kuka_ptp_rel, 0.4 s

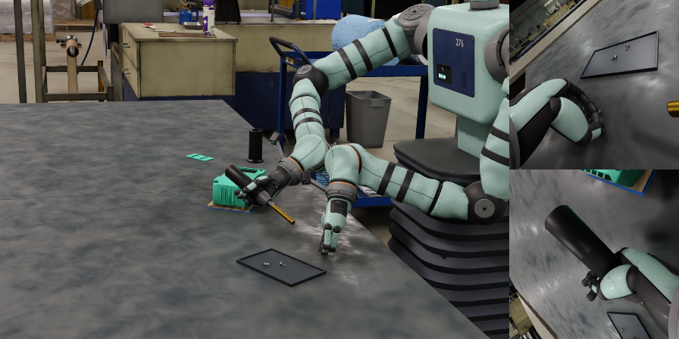R joints 66 27 -89 88 9 -64 -84, 578 20 86, 84 52 14, 27 -18 -95, 0, tips 13 47 98, 19 42 105, 4 28 100. L joints 16 -1 -25 99 8 -130 145, 439 166 -4, 21 -2 -98, -25 -97 -3, 0, tips 15 -34 89, 16 -45 90, 6 -37 56. Torso joints 247. Base. Camera 919 1482 566, -24 -93 -27, -97 24 3

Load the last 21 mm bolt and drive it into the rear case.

R: PTP_REL {A1 -0.03, A2 0.02, A3 0.02, A4 0.13, A5 0.01, A6 -0.15, A7 0.02}
L: PTP_REL {A1 -0.72, A2 2.72, A3 -1.42, A4 4.24, A5 1.89, A6 1.36, A7 -4.66}
L: SET_thumb({thumb_x -0.1, thumb_y -2.4, thumb_z -0.5})
L: SET_index({index_x 1.0, index_y 2.1, index_z -0.9})
